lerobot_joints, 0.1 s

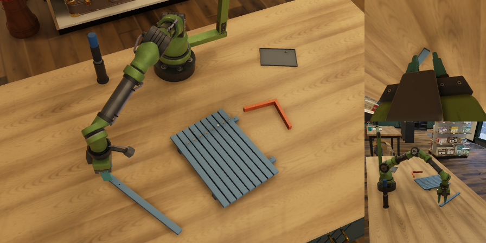R joints 29 54 -30 69 6 76 25, 382 -384 48, 0 0 -100, -96 29 0, 38. Camera 1026 -385 1171, -53 22 -82, 38 92 -1
{"j1.pos": 28.6, "j2.pos": 54.0, "j3.pos": -30.3, "j4.pos": 68.6, "j5.pos": 5.9, "j6.pos": 75.7, "j7.pos": 25.4, "grip.pos": 40}

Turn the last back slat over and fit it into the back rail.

{"j1.pos": 30.5, "j2.pos": 53.2, "j3.pos": -26.3, "j4.pos": 67.8, "j5.pos": 2.2, "j6.pos": 75.4, "j7.pos": 11.4, "grip.pos": 40}
